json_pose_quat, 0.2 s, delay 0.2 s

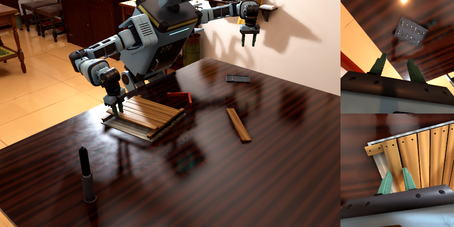R 278 -577 64, -3 17 -99, -15 97 17, 28. L 430 358 211, 0 0 -100, -71 -71 0, 54. Base. Camera 1471 -1511 920, -58 64 -50, 74 67 0
{"right": {"position": [0.278, -0.577, 0.064], "rotation": [0.008, 0.076, -0.994, -0.084], "gripper": 0.028}, "left": {"position": [0.430, 0.358, 0.211], "rotation": [0.001, -0.924, 0.383, 0.000], "gripper": 0.054}, "base": [0.000, 0.000, 0.000]}

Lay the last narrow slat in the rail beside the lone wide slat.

{"right": {"position": [0.277, -0.576, 0.057], "rotation": [0.014, 0.079, -0.993, -0.089], "gripper": 0.023}, "left": {"position": [0.430, 0.358, 0.210]}}
